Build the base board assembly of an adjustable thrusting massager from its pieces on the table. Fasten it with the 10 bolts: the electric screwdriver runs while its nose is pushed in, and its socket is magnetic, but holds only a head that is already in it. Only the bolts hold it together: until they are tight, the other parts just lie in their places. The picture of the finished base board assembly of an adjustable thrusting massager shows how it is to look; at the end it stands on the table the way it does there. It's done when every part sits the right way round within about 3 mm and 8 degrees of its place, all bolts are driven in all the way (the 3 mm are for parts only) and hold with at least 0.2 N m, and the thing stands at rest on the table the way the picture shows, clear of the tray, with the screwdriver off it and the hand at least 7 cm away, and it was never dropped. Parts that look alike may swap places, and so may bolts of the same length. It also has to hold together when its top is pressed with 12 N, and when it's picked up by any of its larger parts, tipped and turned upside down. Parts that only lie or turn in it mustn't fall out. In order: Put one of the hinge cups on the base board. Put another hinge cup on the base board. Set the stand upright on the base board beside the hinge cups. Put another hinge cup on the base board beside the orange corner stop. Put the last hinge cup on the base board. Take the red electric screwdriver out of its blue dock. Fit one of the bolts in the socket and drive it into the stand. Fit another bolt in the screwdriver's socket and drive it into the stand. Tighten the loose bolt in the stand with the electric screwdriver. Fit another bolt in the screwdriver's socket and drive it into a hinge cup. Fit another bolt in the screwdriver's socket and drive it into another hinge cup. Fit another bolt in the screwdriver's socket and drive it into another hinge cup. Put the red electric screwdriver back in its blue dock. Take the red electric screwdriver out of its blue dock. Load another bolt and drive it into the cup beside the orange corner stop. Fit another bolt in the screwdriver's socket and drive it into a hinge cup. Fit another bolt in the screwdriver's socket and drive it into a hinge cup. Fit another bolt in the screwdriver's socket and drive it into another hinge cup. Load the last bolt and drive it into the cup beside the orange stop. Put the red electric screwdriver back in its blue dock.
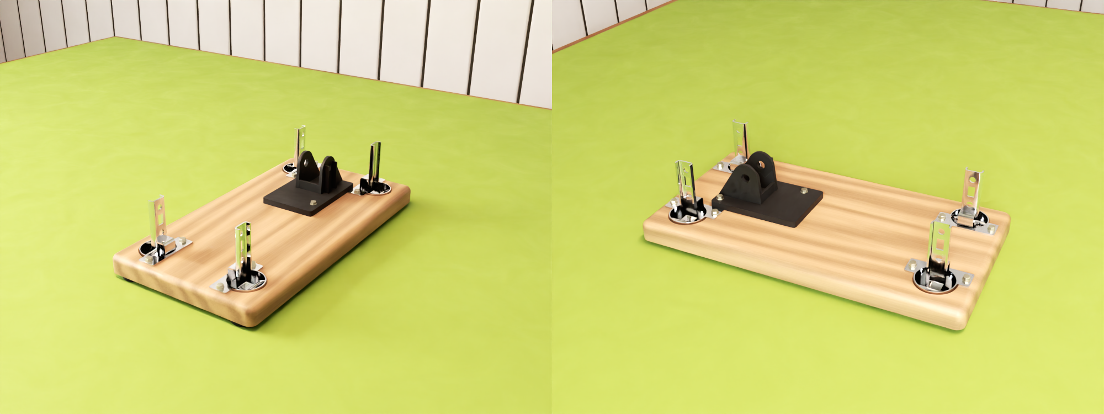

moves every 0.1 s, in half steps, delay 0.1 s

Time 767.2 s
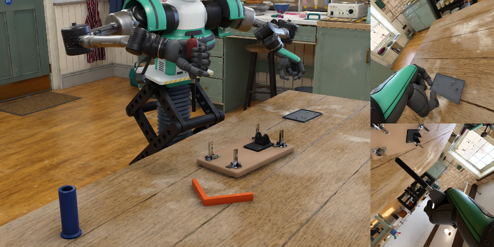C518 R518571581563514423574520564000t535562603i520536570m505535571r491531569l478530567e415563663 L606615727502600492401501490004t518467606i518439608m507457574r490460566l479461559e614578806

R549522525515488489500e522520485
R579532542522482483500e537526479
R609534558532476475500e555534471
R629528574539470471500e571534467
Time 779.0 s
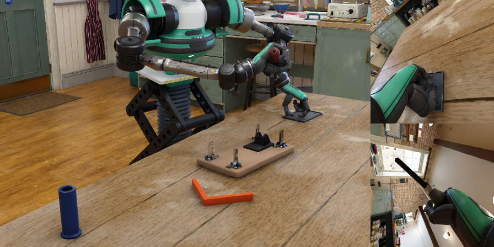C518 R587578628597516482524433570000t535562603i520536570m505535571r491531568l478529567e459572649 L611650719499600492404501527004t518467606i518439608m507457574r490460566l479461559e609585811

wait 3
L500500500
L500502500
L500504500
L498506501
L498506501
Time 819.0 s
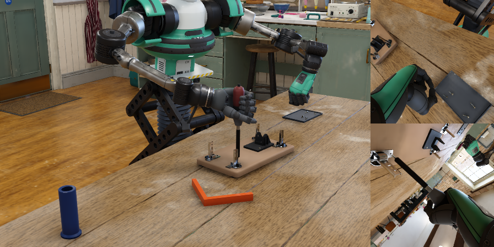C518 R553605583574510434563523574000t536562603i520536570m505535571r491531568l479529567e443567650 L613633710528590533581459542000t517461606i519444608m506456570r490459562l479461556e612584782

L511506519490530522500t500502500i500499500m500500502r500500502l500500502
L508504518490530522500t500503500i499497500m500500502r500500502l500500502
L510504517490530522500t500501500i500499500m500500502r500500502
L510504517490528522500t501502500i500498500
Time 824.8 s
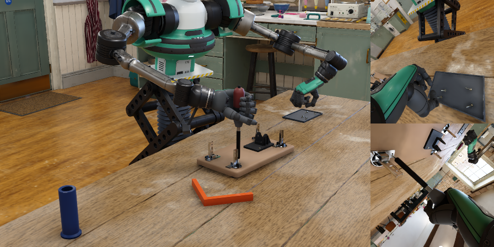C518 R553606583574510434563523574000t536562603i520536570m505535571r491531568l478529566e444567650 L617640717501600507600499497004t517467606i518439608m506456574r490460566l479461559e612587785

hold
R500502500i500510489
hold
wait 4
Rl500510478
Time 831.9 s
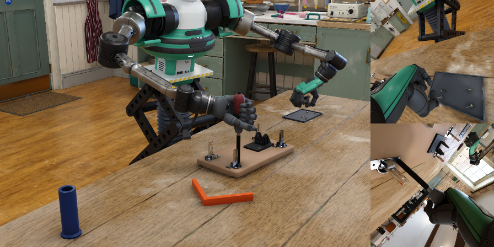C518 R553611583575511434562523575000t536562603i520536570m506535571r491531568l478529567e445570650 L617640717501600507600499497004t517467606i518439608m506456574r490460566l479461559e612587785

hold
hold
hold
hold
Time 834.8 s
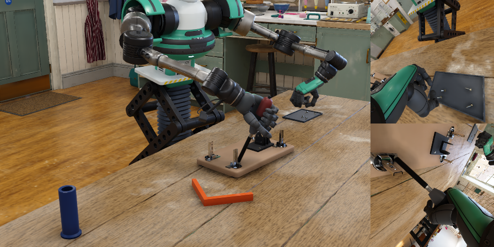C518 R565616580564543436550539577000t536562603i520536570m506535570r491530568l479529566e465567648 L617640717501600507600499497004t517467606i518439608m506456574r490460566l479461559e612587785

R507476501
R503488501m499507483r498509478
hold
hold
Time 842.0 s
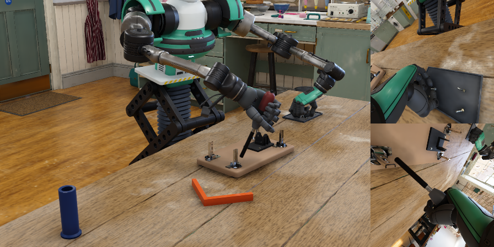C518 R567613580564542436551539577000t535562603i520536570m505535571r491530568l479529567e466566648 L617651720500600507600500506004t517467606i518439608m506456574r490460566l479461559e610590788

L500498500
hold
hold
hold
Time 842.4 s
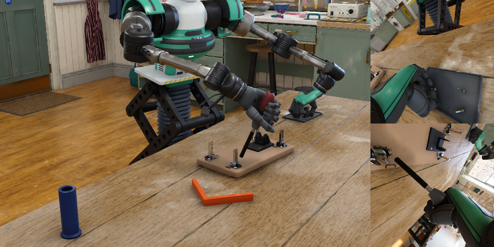C518 R567613580564542436551539577000t535562603i520536570m505535571r491530568l479529567e466566648 L617651720500600507600499506004t517467606i518439608m506456574r490460566l479461559e610590788

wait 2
Lt500499500i500501500
hold
L499500503t500497499i500503499m500500497r500500498l500500498
Lt500496499r500500497l501500497
Lt500497499i500503499m500500497r500500497
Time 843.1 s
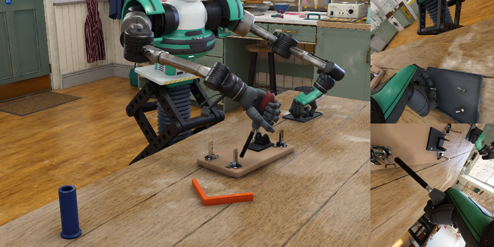C518 R567613580564542436551539577000t535562603i520536570m505535571r491530568l479529567e466566648 L617651720500600507600499506002t518465606i518440607m506456573r490460566l479461559e610590788

L500500500t500498499m500500497r500500497l501499497
Lm500500497r500500497
Lt500499500i500501500m500500497r500500497l500500498
Rr499510483 Lt500499500i500501500m500500497r500500497l500500498
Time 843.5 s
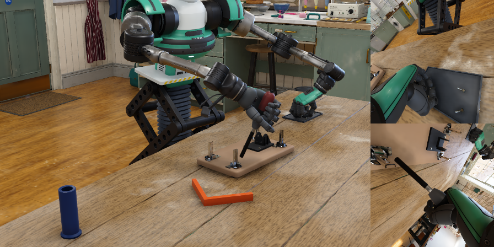C518 R567613580564542436551539577000t535562603i520536570m505535571r491530568l479529567e466566648 L617652720500600507600499506000t518462605i519443606m506456569r490460561l479460555e610590788

Lt500498500i500502500m500500497r500499498
L500500500m500499498r500499498l500499499
Lt500502501i500499501m500500501r500499501l500500501
Rr499509482 Lt500502502i500499502m500500509r500501508l500501507
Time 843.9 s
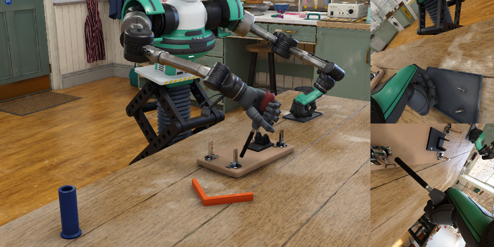C518 R567613580564542436551539577000t536562603i520536570m506535571r491531568l479529567e466566648 L617652720500600507600499506000t518460605i519445606m507456565r490459559l479460553e610590788

L498502501t500497501i500503501
Rr499509481 L498502501
L499502503t500496500i500504500
L501500502t500499499i500501499
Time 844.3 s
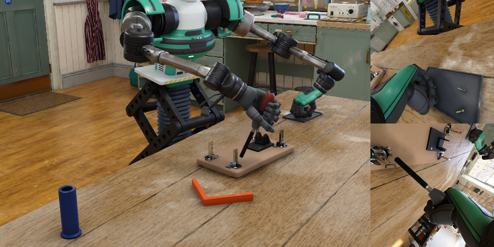C518 R567613580564542436551539577000t536562603i520536570m506535571r491531568l479529567e466566648 L617651720500600507600499506000t518460606i519446607m507456574r490460566l479461560e610590788

Lt501497498i501503498m500500497r500500497l500500497
hold
Lm500500497r500500497l501500497
Rr499509480 Lt500497498m500500497r500500497l501499498
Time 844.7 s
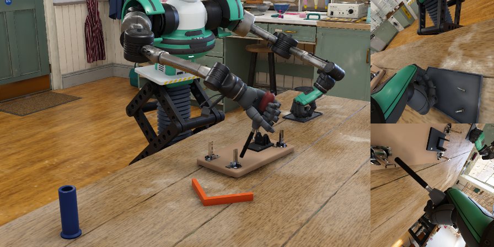C518 R567613580564542436551539577000t536562603i520536570m506535571r491531568l479529567e466566648 L617651720500600507600499506000t518460606i519446607m507456572r490460564l479461558e610590788

Lm500500497r500500497l501499498
Lm500500497r500500497l500500498
Lm500500497r500500497l500500498
Li500504498m500500497r500499498l500500498
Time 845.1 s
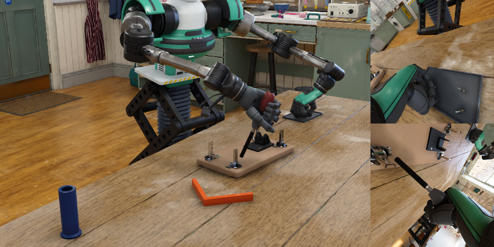C518 R567613580564542436551539577000t536562603i520536570m506535571r491531568l479529567e466566648 L617651720500600507600499506000t518459606i519446607m507456568r490460561l479460555e610590788

Ll500499498
Lr499499499
Rr499509479 Lm500499499r499499499e470550492
Lt500497499
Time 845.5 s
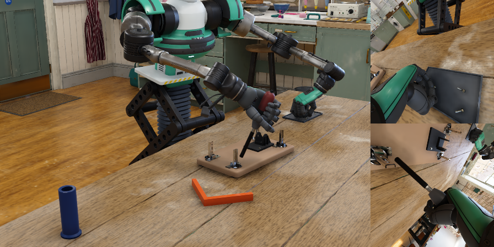C518 R567613580564542436551539577000t536562603i520536570m506535571r491531568l479529567e466566648 L617651720500600507600499506000t518460606i519447607m507456565r490459558l479459552e610590788

L498500504i500503498r500499499
L501492502t500498500m500500501r500499500
L501488502l500500501
L500482500i500502499r500500501
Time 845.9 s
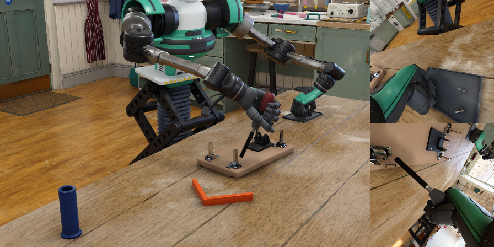C518 R567613580564542436551539577000t536562603i520536570m506535570r491530568l479529566e466566648 L617651720500600507600499506000t517459606i519447607m507455565r490458558l479459552e606596787

L500474500m500501501
L500470500
L500478500m500500501r500500501
L498490501
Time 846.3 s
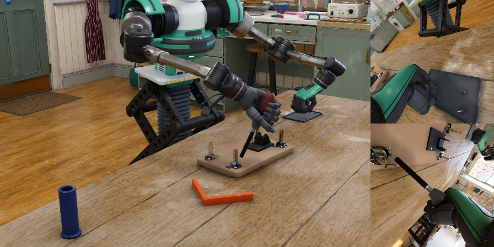C518 R567613580564542436551539577000t536562603i520536570m506535570r491530568l479529566e466566648 L617646720500600507600499506000t517459606i519447608m507456566r490458559l478459553e607595788

Ll501500501
Rr499509478 Lm500500501
Rm499506483
hold
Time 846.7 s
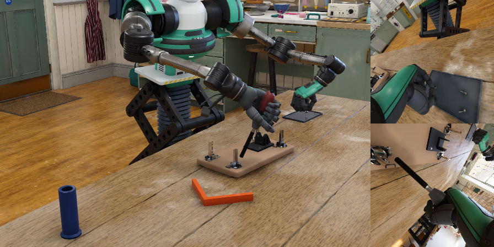C518 R567613580564542436551539577000t536562603i520536570m506535570r491530568l479529566e466566648 L617645720500600507600499506000t517459606i519447608m507456567r490458560l479459554e607595788

hold
hold
hold
Rr498510480
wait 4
Lt501499500i501503498
hold
Rr499510481
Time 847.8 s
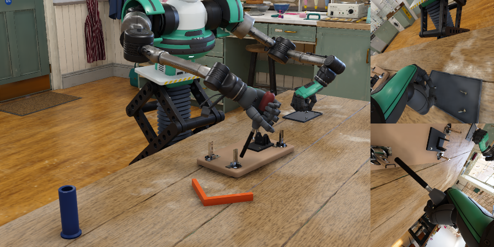C518 R567613580564542436551539577000t536562603i520536570m505535571r491529567l479529567e466566648 L617645720500600507600499506000t518459606i519447608m507456567r490458560l479459554e607595788

L500494500500498500500
L498484497502492499500e507486505
L496476493503484498500
L494480490504474500500e507488512
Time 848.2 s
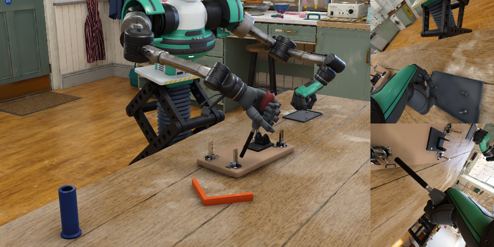C518 R567613580564542436551539577000t536562603i520536570m505535571r491529567l479529567e466566648 L617643719500600508600499510000t518459606i519447608m507456567r490458560l479459554e608594788

L492488486504466500500
Rm500506483 L492492486506464499500
L491492484506462499500
Rr498510482 L491490484505462497500
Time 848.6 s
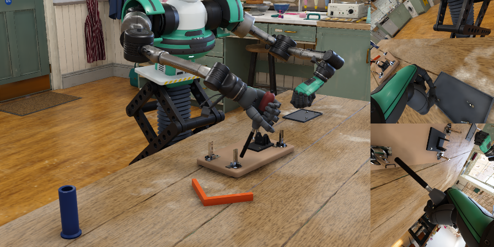C518 R567613580564542436551539577000t536562603i520536570m505535571r491529567l479529567e466566648 L615640717499599512594497533000t518459606i519447608m507456567r490458560l479459554e609593791

L491490484503462498500
L491490484504462500500
L491490484504462500500
L491490484504462500500
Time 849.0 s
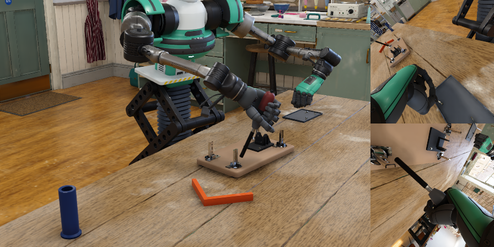C518 R567613580564542436551539577000t536562603i520536570m505535571r491530567l479529567e466566648 L614638713496599515581494558000t518460606i519447608m507456567r490458560l479459554e608593794

Ri501509489 L492490486504462500500e494508513
Rr499510482 L494492485503462501500
L491492484501464502500
L492492486501462502500
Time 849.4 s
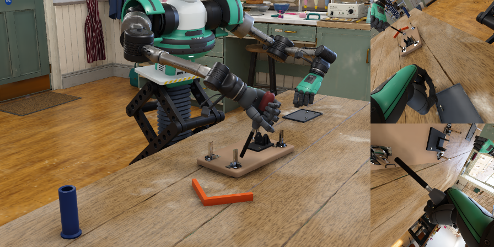C518 R567613580564542436551539577000t536562603i520536570m506535571r491530567l479529567e466565648 L612637709491598516562493578000t518460606i519447608m507456567r490458560l479459554e607595796

L495492487499462503500
L495492487498462504500
R498490501 L493492488496462505500
R498472501i501509488 L491492489496462505500t500499500
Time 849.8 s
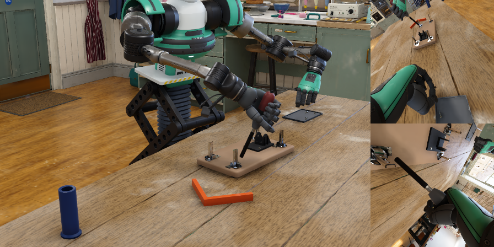C518 R567613580564542436551539577000t536562603i520536570m506535571r491530567l479529567e466566648 L610635706485598512538495592000t518460606i519447608m507456567r490458560l479459554e607595800

R498454501 L491492489494464506500
R500444500 L491492489492464507500
R501440502 L493492488492464507500
R504438507502500499500 L493492488492464507500
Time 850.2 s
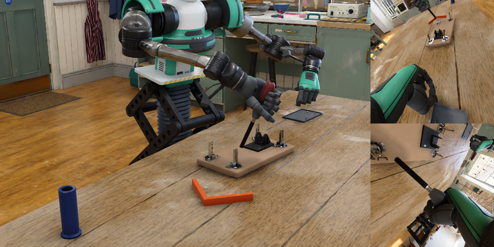C518 R567603579564542436551539577000t536562603i520536570m506535571r491530567l479529567e465562647 L608634703478598502511500599000t518460606i519447608m507456567r490458560l479459554e605596806

R507444517507498496500r498510483 L491492489492464507500
R516454532514496488500 L491492489492462507500
R527466547520494482500 L493492488491462508500
R533480557523492480500 L493492488491464508500
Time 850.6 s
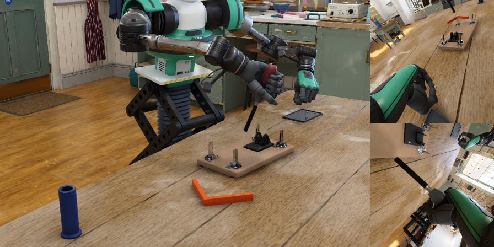C518 R570593585568542440552531580000t536562603i520536570m506535571r491530568l479529567e463558647 L607632700474596490484506599000t518460606i519447608m507456567r490458560l479459554e603596811

R536488563524492477500 L493494488489464509500
R538494563523492476500 L491494489489464509500
R538494563525492475500 L491494489487466510500
R538494566526490476500 L491492489488466511500
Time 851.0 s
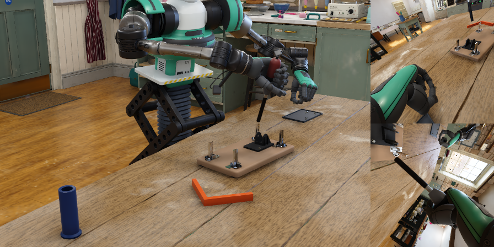C518 R578591598578538451550508586000t536562603i520536570m506535571r491530568l479529567e461563647 L605630697472593476458511590000t518460607i520447607m507456567r490458560l479459554e600598814

R535494565526492476500 L491492489486466512500t500498499
R537494564525492475500 L490494490486468512500t500497498i500501500
R536494563525492475500 L490494490485468513500
R536494563525492475500 L491492489483468514500
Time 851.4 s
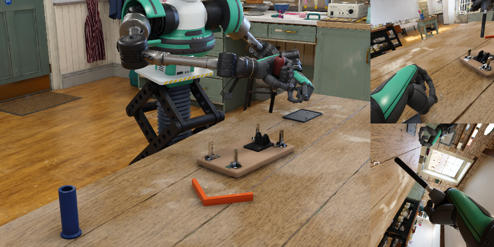C518 R586589612587531462544483588000t536562603i520536570m506535571r491530568l479529567e462571649 L603629694472587460437515576000t518459606i520448607m507456567r490458560l479459554e594604816

R536494563524490477500r499510483 L491494489482468513500
R535496565524490477500 L491494489482468513500
R535496565525492475500 L491494489483470514500
R537496564525492475500 L489494488483470514500
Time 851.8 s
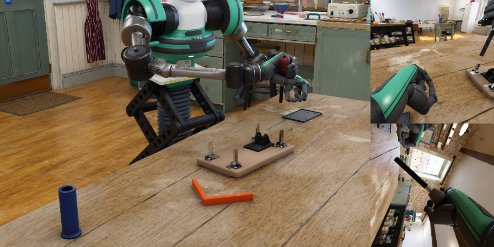C518 R594588626594521473534460585000t536562603i520536570m506535571r491530568l479529567e466580652 L602627690475578442420516557000t518459606i520448607m507456567r490458560l479459554e583613815

R537498562522492478500 L487496489483468514500
R534506559520494482500 L487496489482468513500
R526514554514496485500 L488494486482470513500
R519520549508498491500 L487492485483470514500
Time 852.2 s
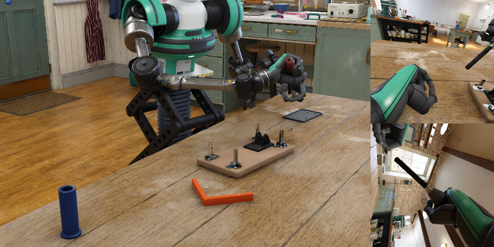C518 R602589639597510480522443579000t536562603i520536570m506535571r491530568l479529566e472591657 L600626687482567428407513535000t518459606i520448607m507456567r490458560l479459554e567622811

R512524541e505520513 L487486482486474512500
R506526535 L489480476492484507500e469512462
R504522528 L492478474497494502500e505504472
hold
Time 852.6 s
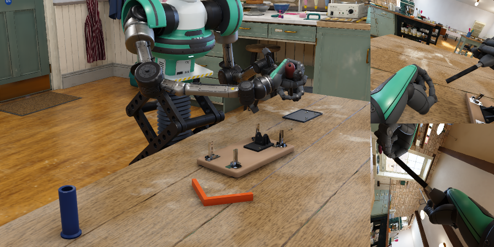C518 R604594647598507481520440578000t536562603i520536570m506535571r491530568l479529566e474597661 L598622683489559420402509520000t518459606i520448607m507456567r490458560l479459554e555627803

Ri500509488
R498498501
hold
hold
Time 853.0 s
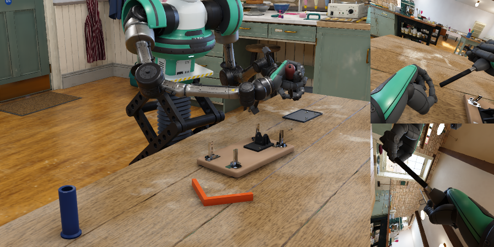C518 R604595648598507481520440578000t536562603i519536570m505535571r491530568l479529566e474598662 L598621682489559420402509520000t518459606i520448607m507456567r490458560l479459554e556627801

hold
Ri501509488 L500498500
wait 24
Rr498510483
hold
hold
hold
hold
hold
hold
hold
hold
hold
hold
hold
hold
hold
Rr499511483
hold
hold
hold
hold
hold
hold
hold
hold
Ri501509487m499506483
hold
Rl499509478
hold
hold
hold
hold
Rl500510478
R500496500
R497486486m500506483
R489472469
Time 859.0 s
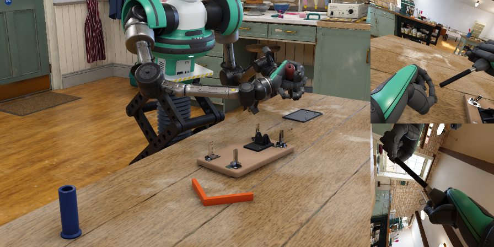C518 R604594648598507481520440578000t536562603i520536570m505535571r491530568l479529566e474598662 L598621682489559420402509520000t518459606i520448607m507456567r490458560l479459554e556627801

R472462451502500503500i501509488
R453462442505498504500
R437464434505498504500
R432468433505500504500
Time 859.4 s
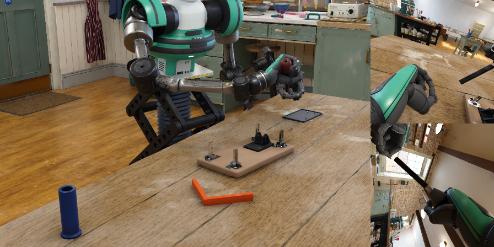C518 R597588637598509481520439577000t536562603i520536570m505535571r491530567l479529566e470593658 L598621682489559420402509520000t518459606i520448607m507456567r490458560l479459554e556627801

R430470434506500503500
R430472434507500505500
R429472437506500506500
R430470438505500504500
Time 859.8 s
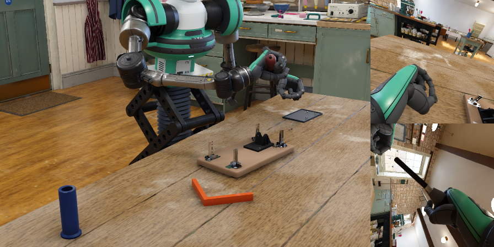C518 R582582623598513482522437574000t536562603i520536570m505535571r491530567l479529566e460587654 L598621682489559420402509520000t518459606i520448607m507456567r490458560l479459554e556627801

R432472437506500503500
R436476435507500505500
R447480447 L500500500
R461484464502500503500
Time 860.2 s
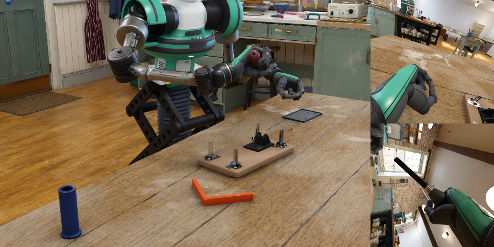C518 R568577609597516482524434571000t536562603i520536570m505535570r491530567l479529566e454582652 L598621682489559420402509520000t518459606i520448607m507456567r490458560l479459554e556627801

R481490483r498511484
R494494494501500502500
hold
hold
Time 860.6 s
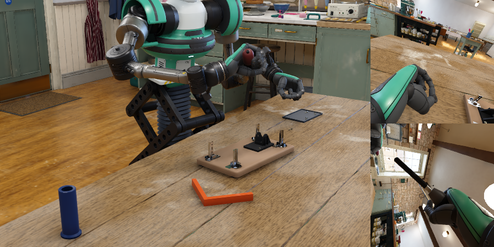C518 R565575606597517483524434571000t536562603i520536570m505535571r491530568l479529566e453580652 L598621681489559420402509520000t518459606i520448607m507456567r490458560l479459554e556627801

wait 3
L501498502502500499500t500495497i500504498m500500501r500501501l500501501
L505498504507506496500t502488493i502510494r500501500l500501500
L508498507513512490500t502488492i502511493
L513498511518518487500t501493495i501506496m499500502r500500502l500500502
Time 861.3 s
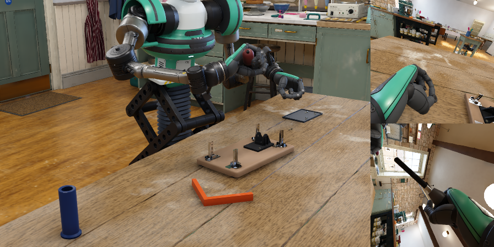C518 R565575606597517483524434571000t536562603i520536570m505535571r491530568l479529566e453580652 L598621682488562422403510523000t518458606i519448607m507456568r490459560l479460554e558627801

L517498513524522486500t500501499i500499500m499499503r500500502l500501504
L517498513526524485500t500504500i499495501m500499504r500500502e579472510
L517500513525524483500t500505501i499494501m500500502r500500502l500501503
Rr499510484 L517500513525524483500m500500502r500500502
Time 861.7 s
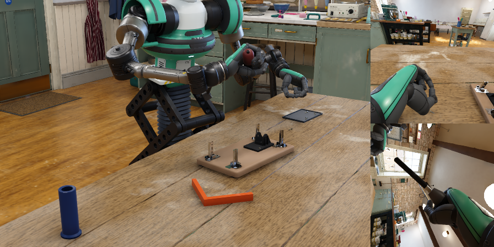C518 R565575606597517483524434571000t536562603i520536570m505535571r491530568l479529566e453580652 L601622685485576436410515540000t518461606i519445607m506455571r490459562l479461558e571623804

L517498513526526485500m500500502r500500502
L515496514526526485500t500501500r500500502
L515498514525524483500t500502500i500499500m500501501
Rm500506483 L515498514525524483500i500499500m500501501r500501501
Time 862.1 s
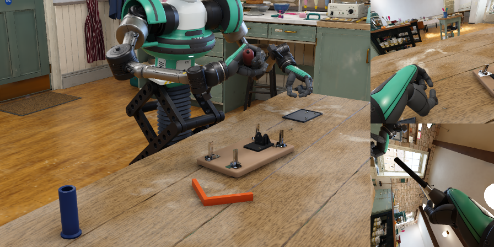C518 R565575606597517483524434571000t536562603i520536570m505535571r491530567l479529566e453580652 L605622688484588455420516558000t518463606i518442608m506456573r490459565l478461559e584616804

L514498513526524485500t500502500i500498500
L514498513526524485500
L514498513526524485500t500501500
L514498513525524483500t500501500
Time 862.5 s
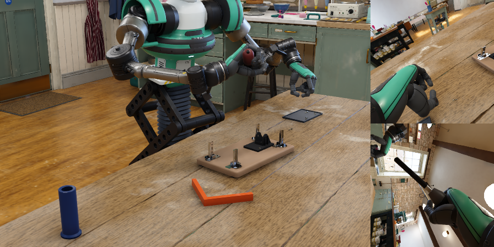C518 R565575606597517483524434571000t536562603i520536570m505535571r491530567l479529566e453580652 L608623692489596475434511574002t518465606i518440608m506456574r490460566l478461559e593610803

L512498514525524483500t500501500i500499500
L514500513524524486500t500501500
L512506509521520488500
L508518507514512492500
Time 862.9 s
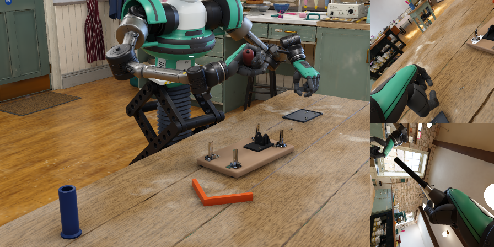C518 R565575606597517483524434571000t536562603i520536570m505535571r491530567l479529566e453580652 L612623695497600494448503586004t517466606i518440608m506456574r490460566l478461559e599604800

L502522503508506493500
R498498501 L499514503
L498504501500502500500
hold
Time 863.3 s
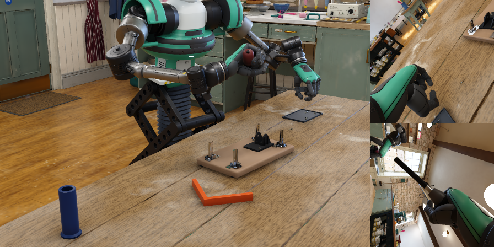C518 R565575606597517483524434571000t536562603i520536570m505535571r491530567l479529566e453580652 L612627696501600500452501588004t517467606i518439608m506456574r490460566l478461559e600603799

Rr499510483 L500498500
hold
hold
hold
Rl500510478
hold
hold
hold
hold
hold
hold
hold
hold
Rr498510483
hold
Ri500509488
hold
hold
hold
Ri501509488
hold
hold
hold
hold
hold
hold
hold
hold
hold
hold
Rr499511484l499509478
hold
hold
hold
Rl500510478
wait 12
Ri501509488
hold
hold
hold
hold
Rr498510483
hold
Lt500502500i499498500
L500500500502508499500
